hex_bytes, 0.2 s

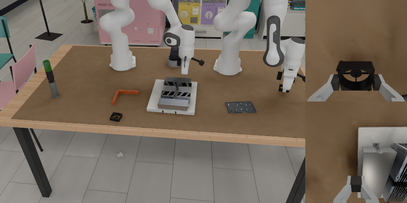R 176 855 1486, 0 100 0, -18 0 -98, 0. L 727 884 1338, 1 100 0, -37 0 -93, 52. Camera 939, -2 59 81, 100 3 0

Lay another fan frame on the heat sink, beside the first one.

7558B76FD7FD80A8008007D293A7477F98058AB71A
